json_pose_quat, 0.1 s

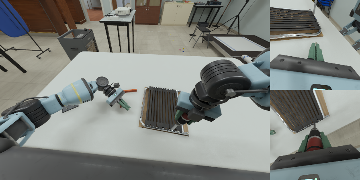R 359 -175 178, -4 2 -100, -33 -94 -1, 37. L 460 73 47, -43 -77 -48, -87 49 0, 2. Base. Head 5 50. Camera 197 7 529, 64 5 -76, 8 -100 0
{"right": {"position": [0.359, -0.175, 0.178], "rotation": [0.007, -0.985, 0.169, 0.020], "gripper": 0.037}, "left": {"position": [0.460, 0.073, 0.047], "rotation": [0.441, 0.436, -0.741, 0.257], "gripper": 0.002}, "base": [0.000, 0.000, 0.000], "head": [0.085, 0.867]}

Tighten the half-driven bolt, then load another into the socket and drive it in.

{"right": {"position": [0.359, -0.176, 0.176], "rotation": [0.007, -0.985, 0.169, 0.018], "gripper": 0.025}, "left": {"position": [0.460, 0.073, 0.048], "gripper": 0.000}}
